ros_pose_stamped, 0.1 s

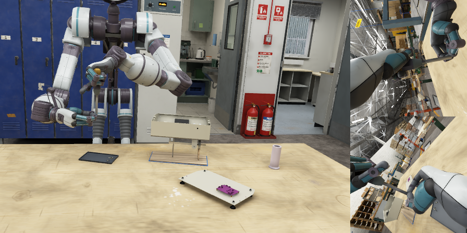R 800 -51 194, -16 99 -1, 98 15 -14, 0, tips 23 50 133, 28 65 136, 9 55 82. L 861 -23 333, 84 32 -43, -41 90 -13, 0, tips 85 -118 98, 31 -45 88, 7 -49 79. Base. Camera 2123 27 532, -95 19 -24, 18 98 6
right_pose: {position: {x: 0.7996, y: -0.0511, z: 0.1942}, orientation: {x: -0.499, y: -0.506, z: -0.417, w: 0.567}}
right_gripper: {position: 0.0000}
right_thumb: {thumb_x: 0.0228, thumb_y: 0.0503, thumb_z: 0.1329}
right_index: {index_x: 0.0276, index_y: 0.0652, index_z: 0.1360}
right_middle: {middle_x: 0.0091, middle_y: 0.0549, middle_z: 0.0819}
left_pose: {position: {x: 0.8605, y: -0.0227, z: 0.3331}, orientation: {x: -0.211, y: 0.819, z: 0.058, w: 0.530}}
left_gripper: {position: 0.0000}
left_thumb: {thumb_x: 0.0846, thumb_y: -0.1179, thumb_z: 0.0979}
left_index: {index_x: 0.0309, index_y: -0.0447, index_z: 0.0883}
left_middle: {middle_x: 0.0068, middle_y: -0.0487, middle_z: 0.0788}
base: {forward: 0.0000, left: 0.0000, turn_left: 0.000}

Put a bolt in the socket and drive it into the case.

right_pose: {position: {x: 0.7996, y: -0.0511, z: 0.1963}, orientation: {x: -0.499, y: -0.507, z: -0.416, w: 0.566}}
right_thumb: {thumb_x: 0.0268, thumb_y: 0.0533, thumb_z: 0.1308}
right_index: {index_x: 0.0287, index_y: 0.0612, index_z: 0.1334}
right_middle: {middle_x: 0.0091, middle_y: 0.0549, middle_z: 0.0839}
left_pose: {position: {x: 0.8605, y: -0.0224, z: 0.3307}, orientation: {x: -0.209, y: 0.816, z: 0.060, w: 0.535}}
left_thumb: {thumb_x: 0.0831, thumb_y: -0.1174, thumb_z: 0.0991}
left_index: {index_x: 0.0310, index_y: -0.0456, index_z: 0.0845}
left_middle: {middle_x: 0.0074, middle_y: -0.0515, middle_z: 0.0746}
